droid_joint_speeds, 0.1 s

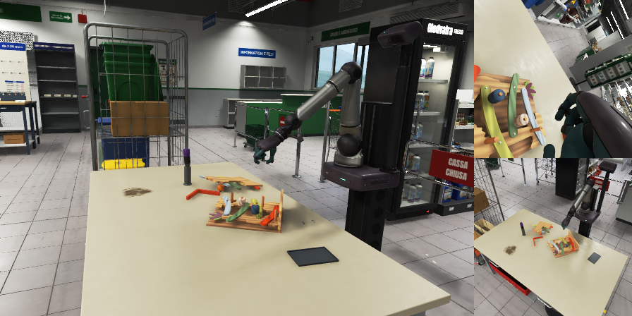R joints -26 12 -30 120 18 5 -35, 530 -21 224, 14 -26 -95, 97 20 9, 24, tips 16 20 107, 16 74 108, 6 43 74, -10 40 66, -21 39 60. Torso joints 643. Base. Camera 1198 1263 573, -38 -90 -22, -92 38 3

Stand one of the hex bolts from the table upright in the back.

[-0.19, -0.02, 0.07, -0.04, -0.29, 0.34, -0.17, 0.75, 0.000, 0.000, 0.000, 0.000, 0.000, 0.000, 0.000, 0.000, 0.000, 0.000, 0.000, 0.000, 0.000, 0.000, 0.000, 0.000, 0.000, 0.000, 0.00]
